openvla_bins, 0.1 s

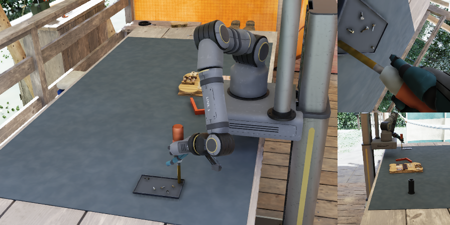R 28 107 1350, -6 -6 100, -99 16 -5, 0, tips 57 79 65, 17 26 68, 4 21 56. Base. Camera 831, -4 -89 -46

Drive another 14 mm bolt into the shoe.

129 128 129 128 128 128 0 128 128 128 128 128 128 128 128 128 128 128 128
